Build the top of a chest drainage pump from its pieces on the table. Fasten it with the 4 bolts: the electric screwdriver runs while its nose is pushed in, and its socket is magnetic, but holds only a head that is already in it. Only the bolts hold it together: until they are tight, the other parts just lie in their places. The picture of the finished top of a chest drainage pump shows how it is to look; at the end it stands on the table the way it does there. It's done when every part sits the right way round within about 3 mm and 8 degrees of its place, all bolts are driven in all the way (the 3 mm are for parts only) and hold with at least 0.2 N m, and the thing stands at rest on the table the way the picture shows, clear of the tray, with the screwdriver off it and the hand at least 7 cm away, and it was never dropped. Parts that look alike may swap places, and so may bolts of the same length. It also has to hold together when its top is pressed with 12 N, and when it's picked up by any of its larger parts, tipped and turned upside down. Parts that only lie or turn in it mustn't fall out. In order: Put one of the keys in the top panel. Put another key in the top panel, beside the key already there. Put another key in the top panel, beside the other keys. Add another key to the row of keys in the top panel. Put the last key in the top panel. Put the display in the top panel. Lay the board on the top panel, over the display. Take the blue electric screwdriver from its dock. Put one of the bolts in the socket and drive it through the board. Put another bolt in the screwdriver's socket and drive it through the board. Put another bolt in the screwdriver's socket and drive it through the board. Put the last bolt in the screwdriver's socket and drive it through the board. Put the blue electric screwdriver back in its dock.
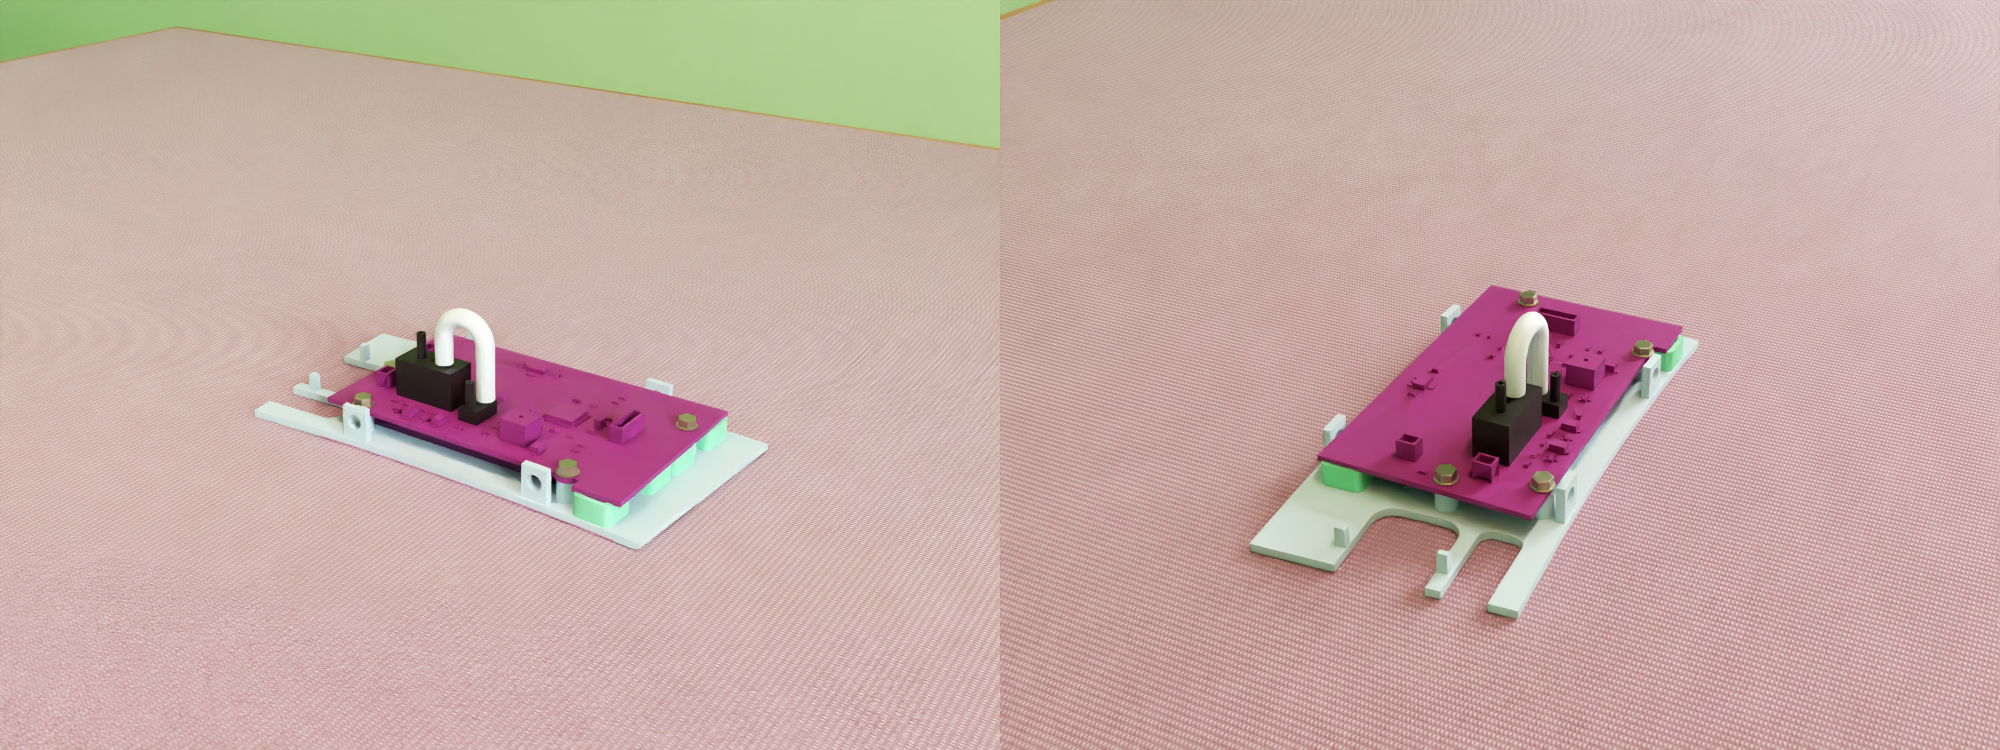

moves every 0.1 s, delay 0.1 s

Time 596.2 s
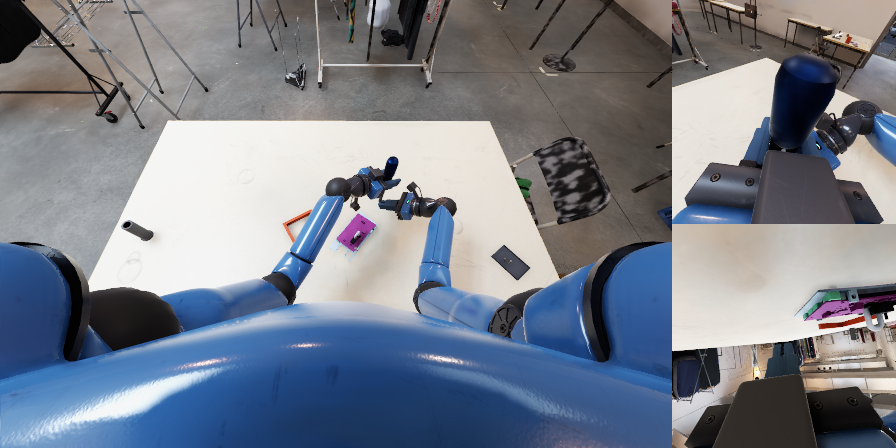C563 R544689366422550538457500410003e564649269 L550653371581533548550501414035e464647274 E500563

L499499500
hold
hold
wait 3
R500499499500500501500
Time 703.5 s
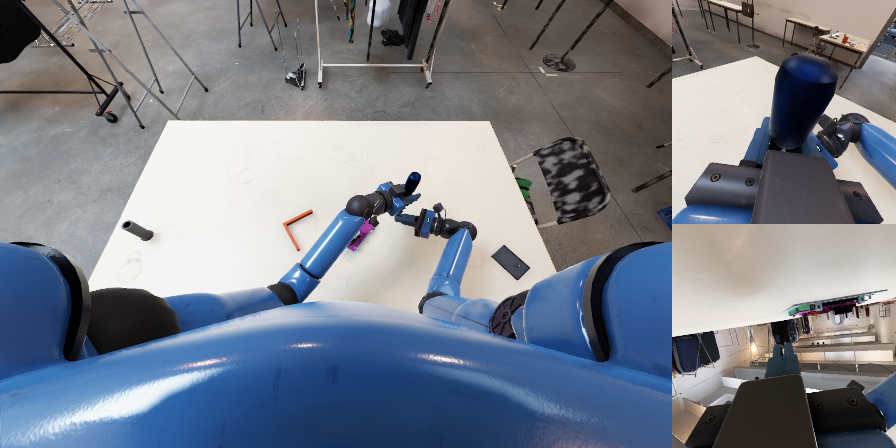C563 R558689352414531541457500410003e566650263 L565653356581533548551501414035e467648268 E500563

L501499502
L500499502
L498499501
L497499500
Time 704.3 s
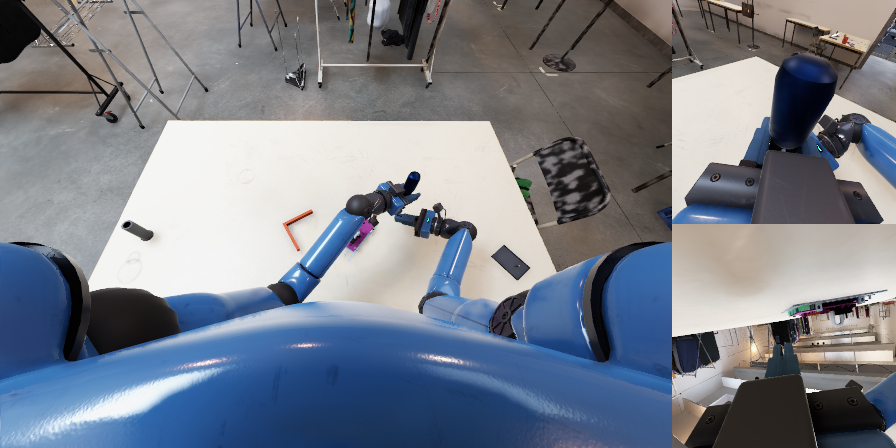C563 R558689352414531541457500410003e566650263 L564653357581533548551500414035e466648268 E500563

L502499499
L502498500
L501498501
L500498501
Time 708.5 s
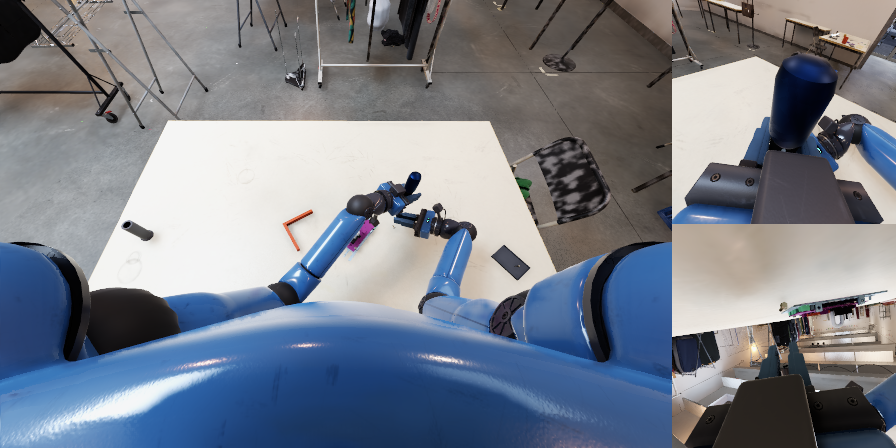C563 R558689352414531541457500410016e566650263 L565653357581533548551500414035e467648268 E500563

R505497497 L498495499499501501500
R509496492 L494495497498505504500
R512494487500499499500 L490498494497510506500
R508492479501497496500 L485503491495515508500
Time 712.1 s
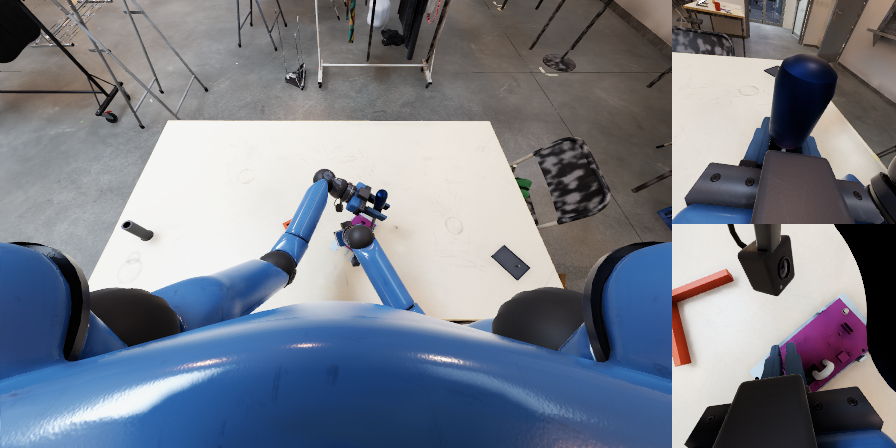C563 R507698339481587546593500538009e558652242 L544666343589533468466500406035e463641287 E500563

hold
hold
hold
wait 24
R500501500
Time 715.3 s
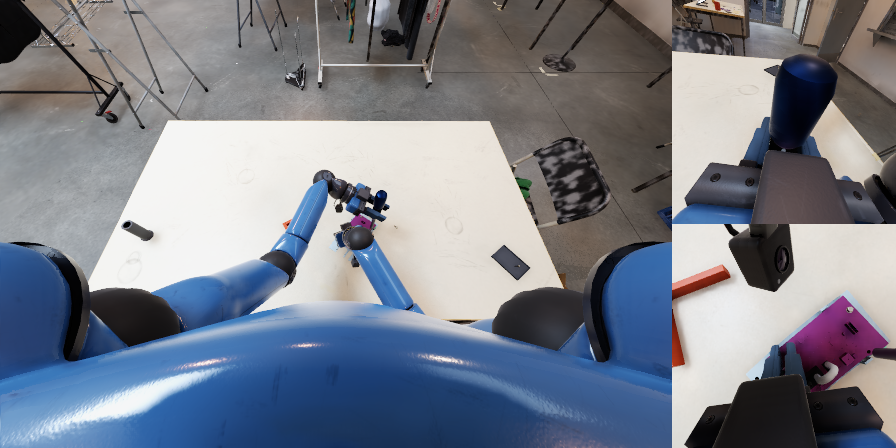C563 R507701339481587546592500538009e558652242 L543668343589533468466500406035e463641287 E500563

R500505501 L500501500
R500506501 L500501501
R500507501 L500501502
L499501503
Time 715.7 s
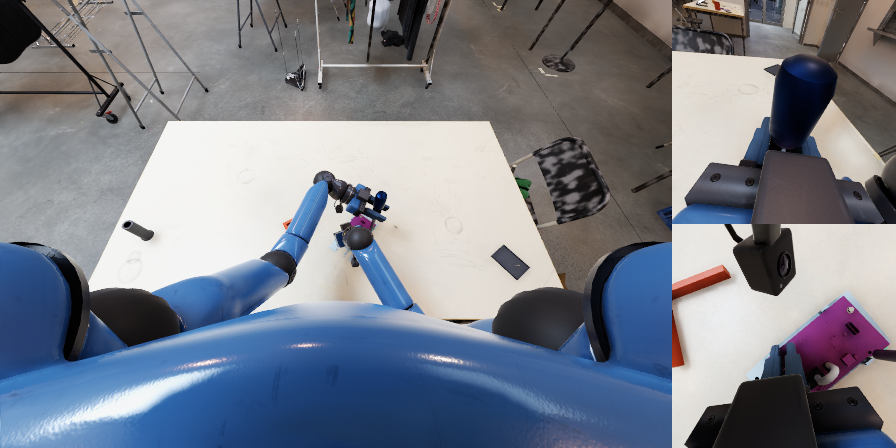C563 R507701340480586547592500538009e558652243 L544668344589533468466500406035e463641288 E500563

L498500502
L498499500
L499500499
L500501499
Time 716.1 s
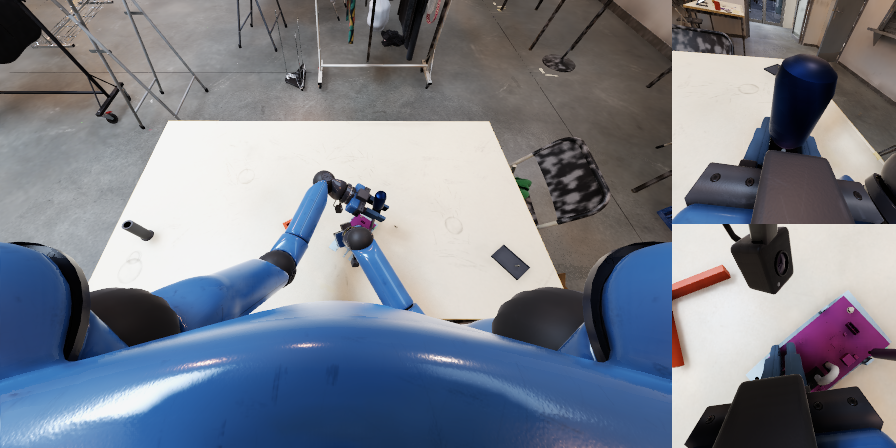C563 R507701340481586547592500538009e558652243 L543669343589533468466500406035e463641288 E500563

L501500500
L502500501
L502500502
L500500503
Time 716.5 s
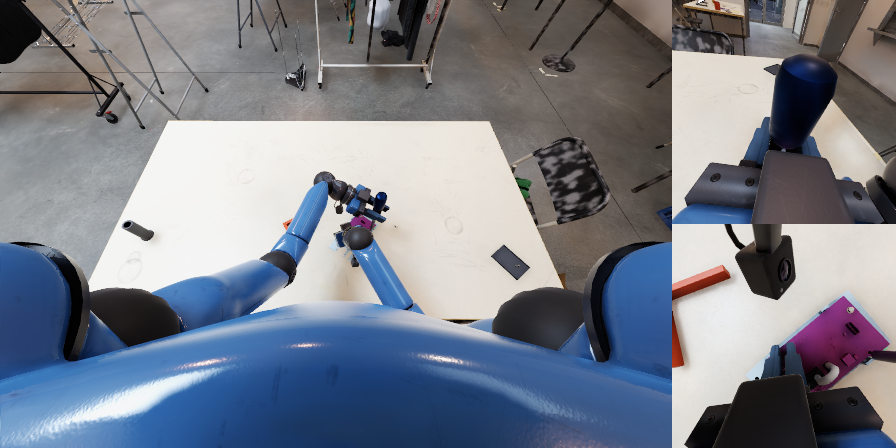C563 R507701340481586547592500538009e558652243 L544669343589533468466500406035e463641288 E500563

hold
L498500502
L499500501
L499501500
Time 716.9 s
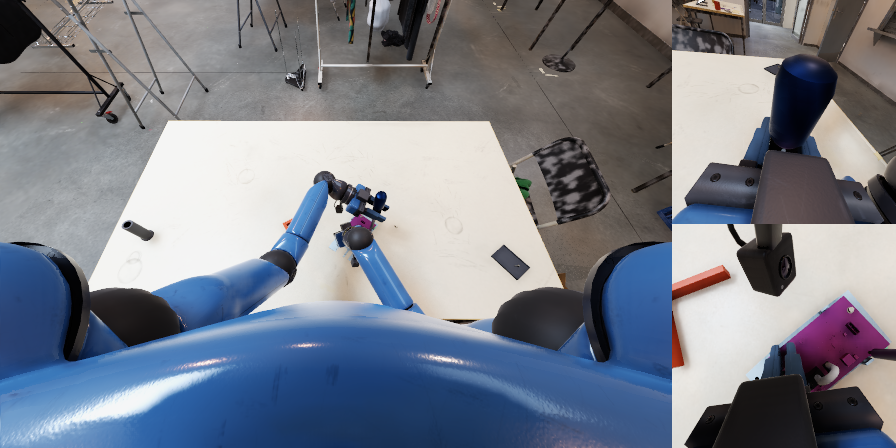C563 R507701340481586547592500538009e558652243 L544669344589533468466500406035e463641288 E500563

hold
L500501500
L500500501
hold
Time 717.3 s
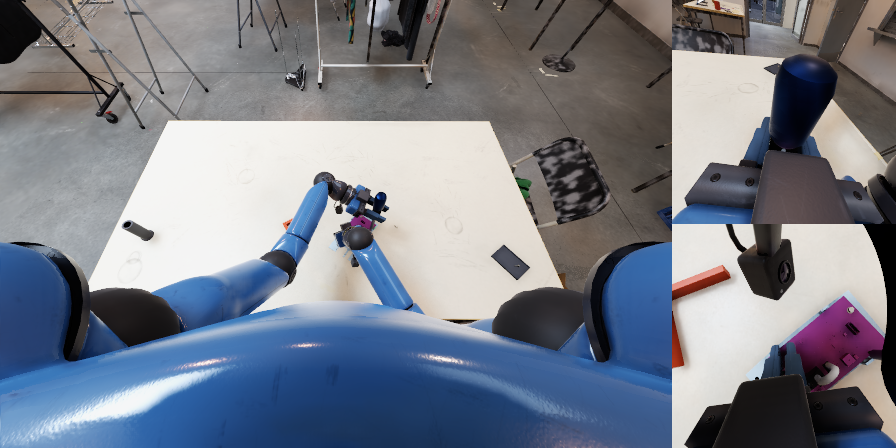C563 R507701340481586547592500538009e558652243 L544670343589533468466500406035e463641288 E500563

hold
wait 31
L499501501
L499503501
L500503501
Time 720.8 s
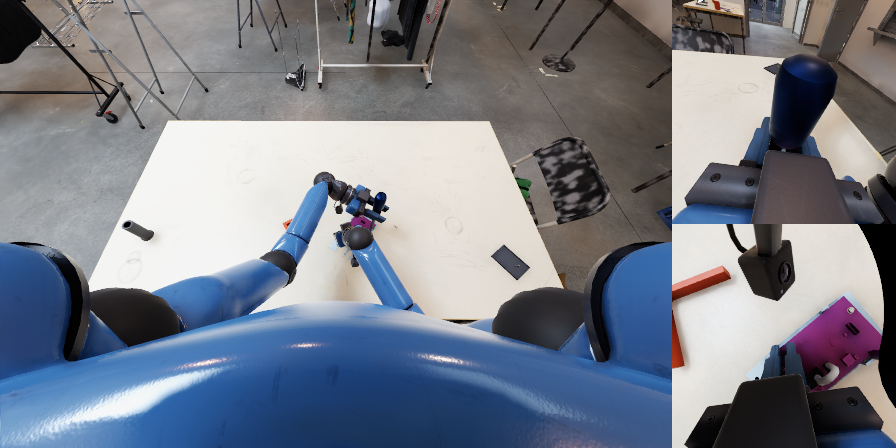C563 R507701340480586547592500538009e558652243 L543670343589533468466500406035e463641288 E500563

L500502501
L500503501
hold
L500501500
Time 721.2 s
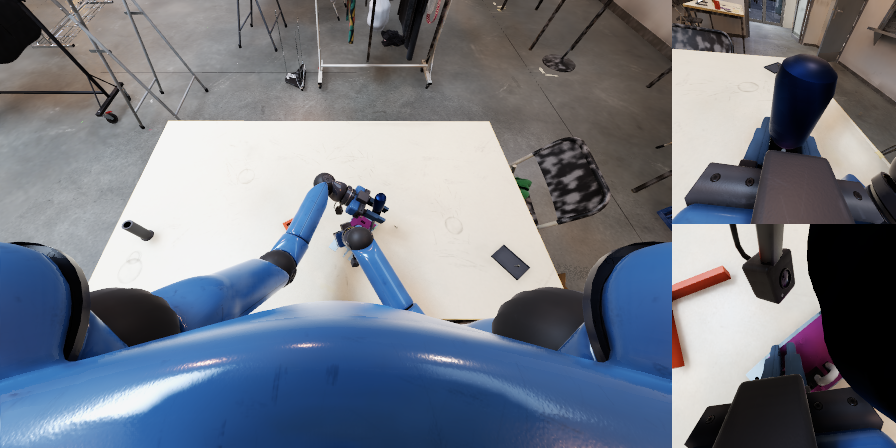C563 R507701340480586547592500538009e558652243 L543672343589533468466500406035e463641288 E500563

hold
hold
hold
L500501501
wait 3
L500502501
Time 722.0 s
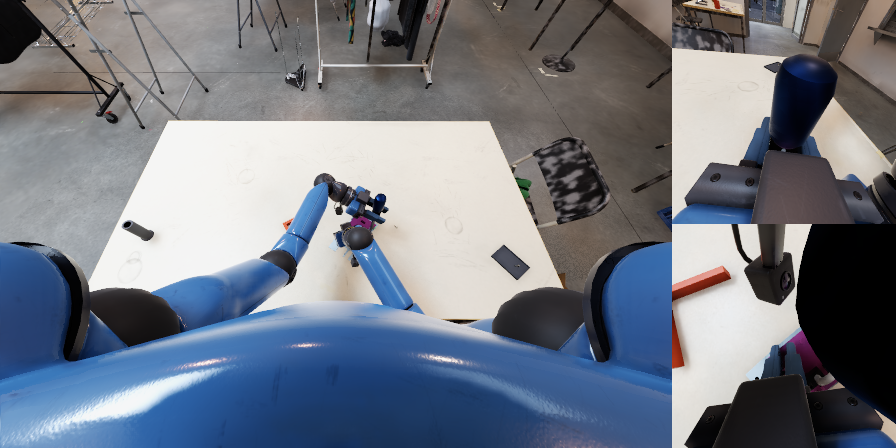C563 R507701340480586547592500538009e558652243 L544672343589533468466500406035e464641288 E500563

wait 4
L500502501
hold
L500502501
L500503501
hold
hold
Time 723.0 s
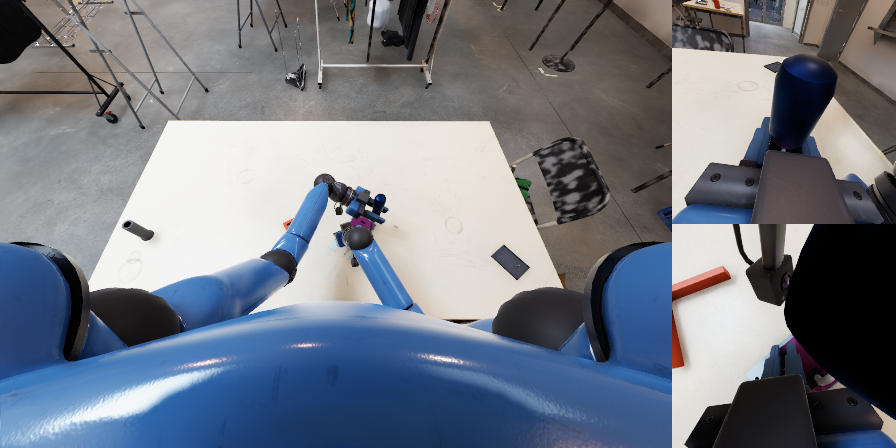C563 R507701340480586547592500538009e558652243 L544672344589533468466500406035e464641288 E500563

hold
hold
hold
hold
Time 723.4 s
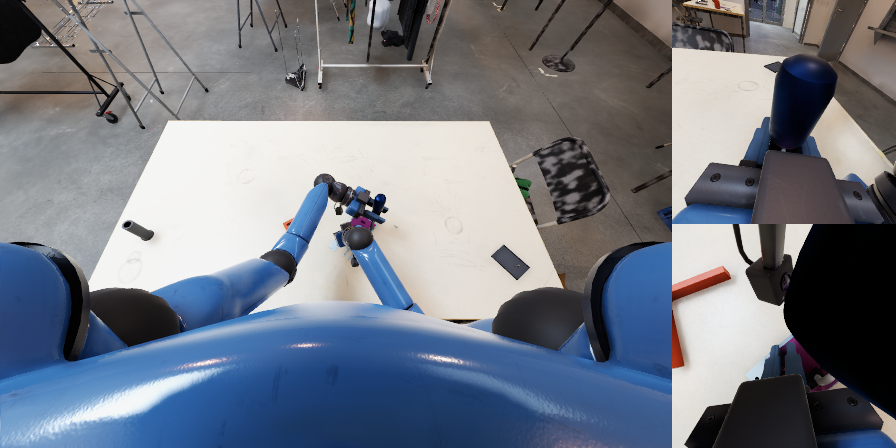C563 R507701340480586547592500538009e558652243 L544672344589533468466500406035e464641288 E500563

hold
hold
hold
hold
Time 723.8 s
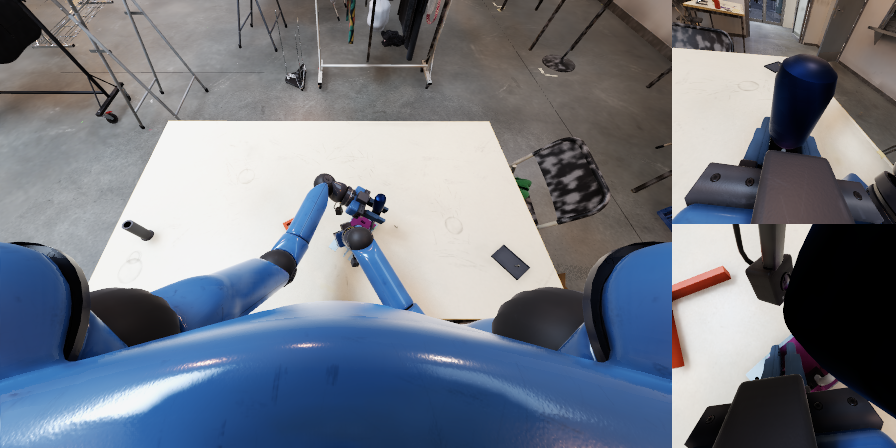C563 R507701340480586547592500538009e558652243 L544672344589533468466500406035e464641288 E500563

hold
hold
hold
hold
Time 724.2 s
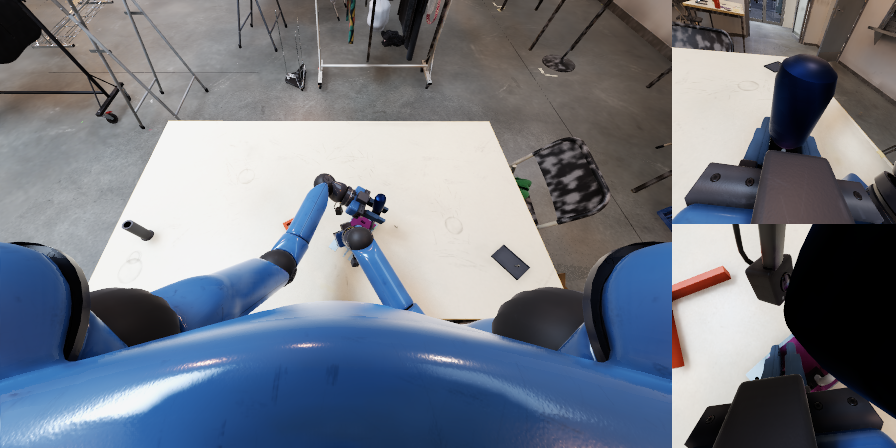C563 R507701340480586547592500538009e558652243 L544672344589533468466500406035e464641288 E500563

hold
hold
hold
hold
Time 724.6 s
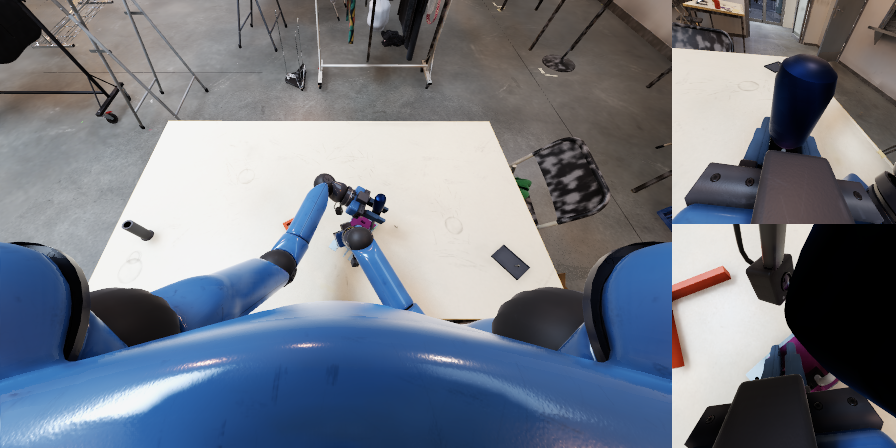C563 R507701340480586547592500538009e558652243 L544672344589533468466500406035e464641288 E500563

hold
hold
hold
hold
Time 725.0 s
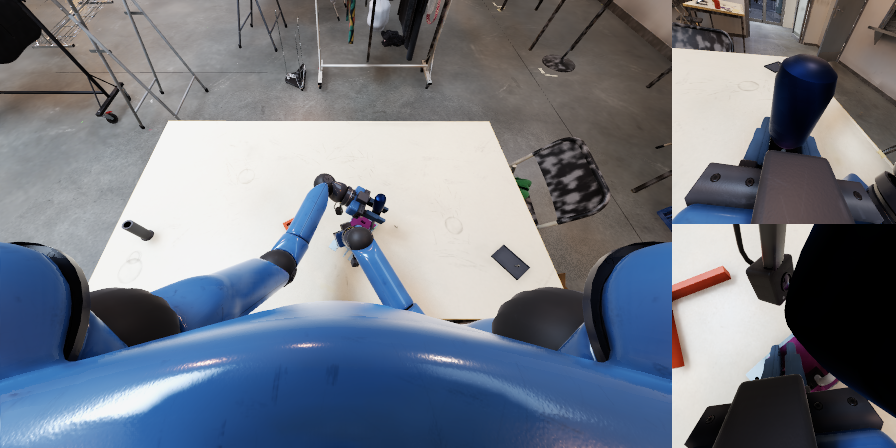C563 R507701340480586547592500538009e558652243 L544672344589533468466500406035e464641288 E500563

hold
hold
hold
hold
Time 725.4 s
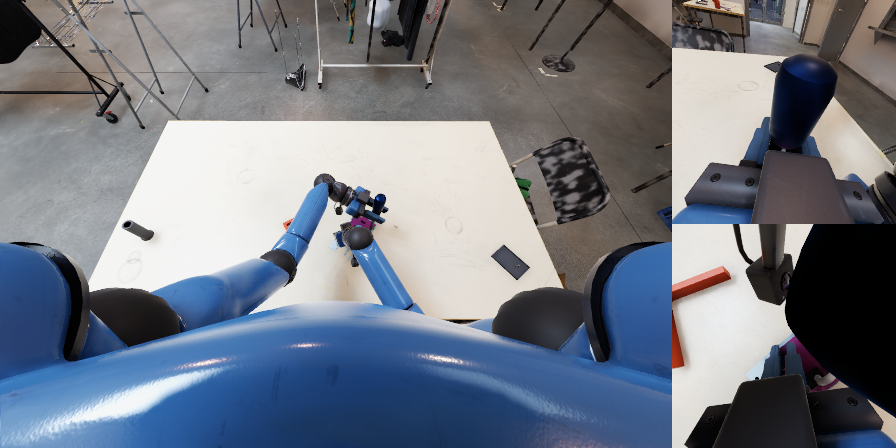C563 R507701340480586547592500538009e558652243 L544672344589533468466500406035e464641288 E500563

hold
hold
hold
hold
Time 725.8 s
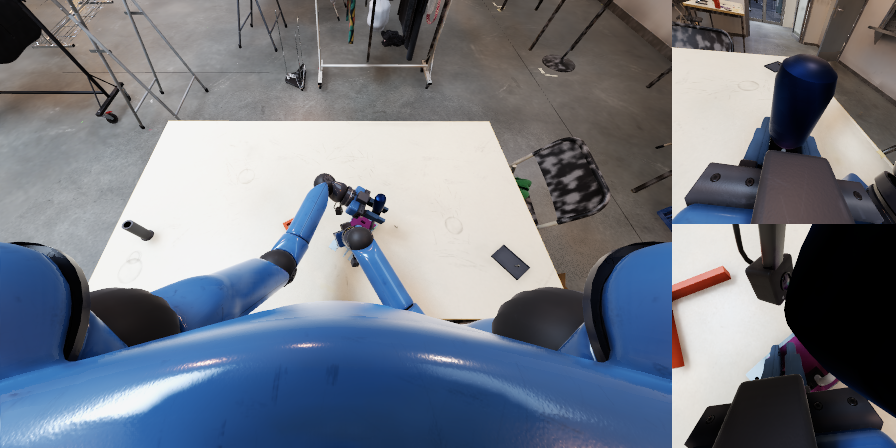C563 R507701340480586547592500538009e558652243 L544672344589533468466500406035e464641288 E500563

hold
hold
hold
hold
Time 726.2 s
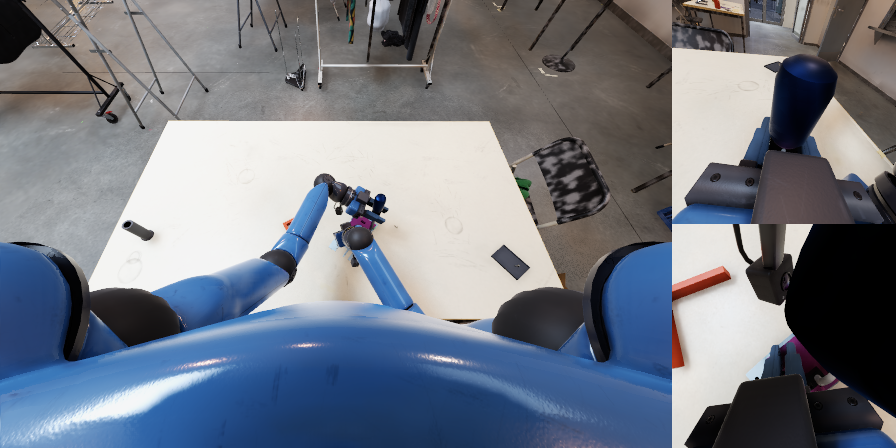C563 R507701340480586547592500538009e558652243 L544672344589533468466500406035e464641288 E500563

hold
hold
hold
hold
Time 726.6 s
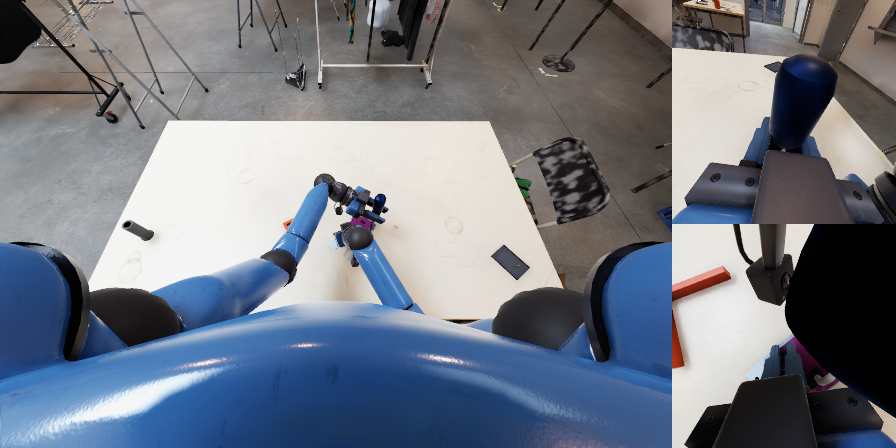C563 R507701340480586547592500538009e558652243 L544672344589533468466500406035e464641288 E500563

hold
hold
hold
hold
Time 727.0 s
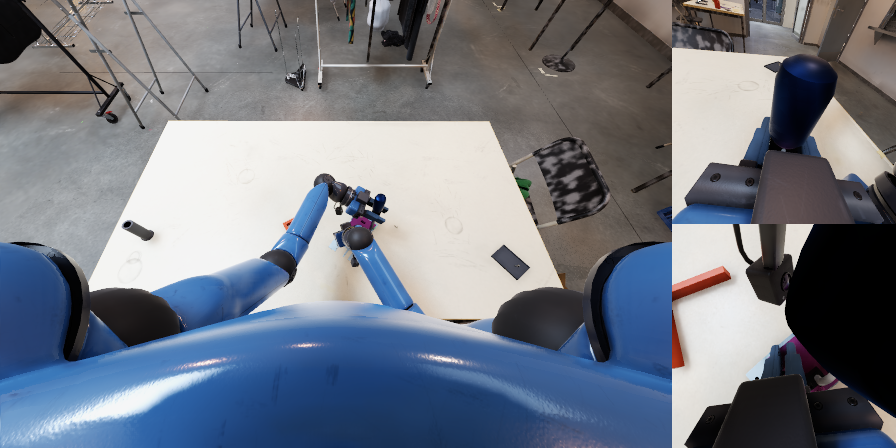C563 R507701340480586547592500538009e558652243 L544672344589533468466500406035e464641288 E500563

hold
hold
hold
hold
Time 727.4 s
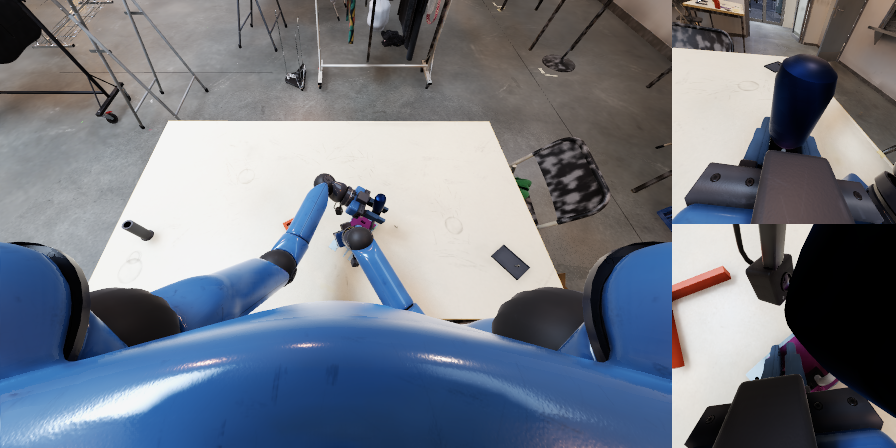C563 R507701340480586547592500538009e558652243 L544672344589533468466500406035e464641288 E500563

hold
hold
hold
hold
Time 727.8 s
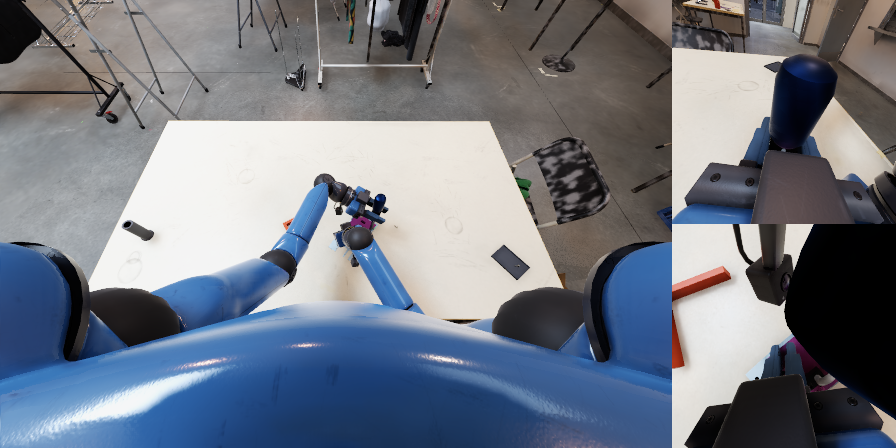C563 R507701340480586547592500538009e558652243 L544672344589533468466500406035e464641288 E500563

hold
hold
hold
hold
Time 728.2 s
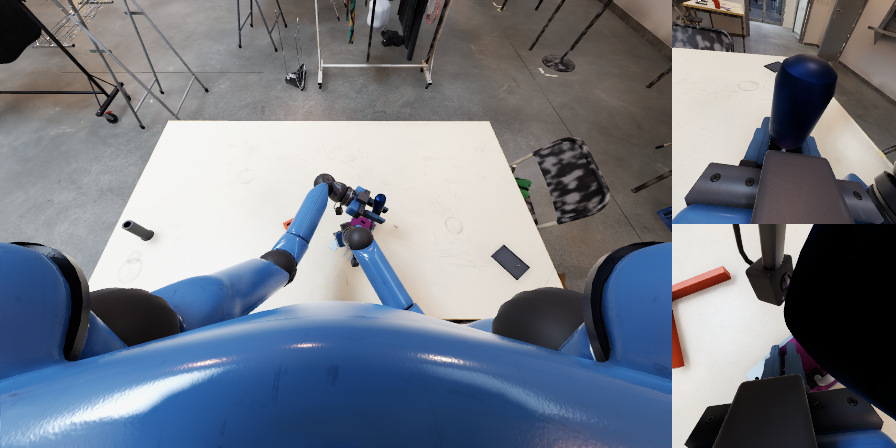C563 R507701340480586547592500538009e558652243 L544672344589533468466500406035e464641288 E500563

hold
hold
hold
hold
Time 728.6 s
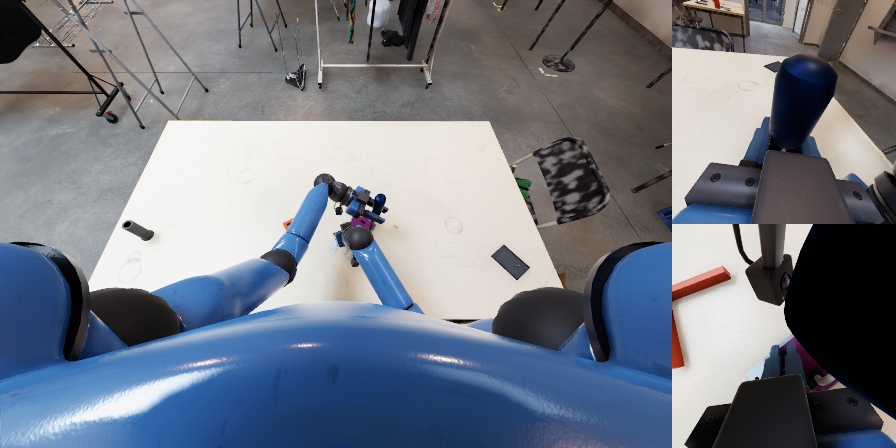C563 R507701340480586547592500538009e558652243 L544672344589533468466500406035e464641288 E500563

L500503500
L499504501
hold
hold
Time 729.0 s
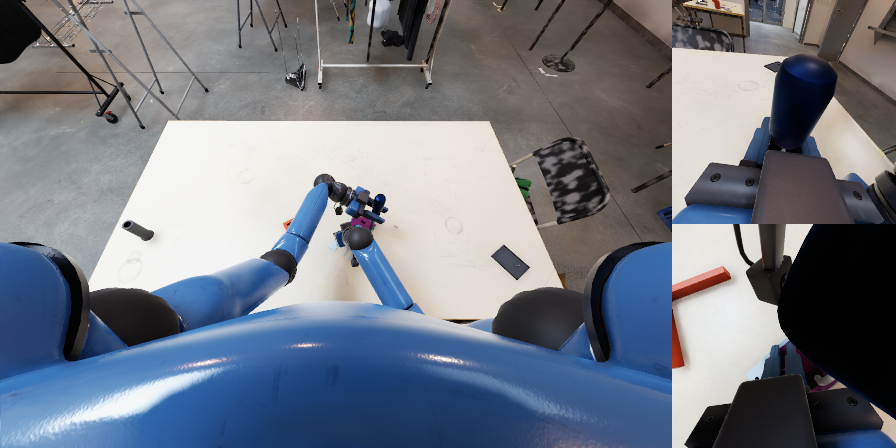C563 R507701340480586547592500538009e558652243 L543672344589533468466500406035e464641288 E500563

hold
hold
hold
hold
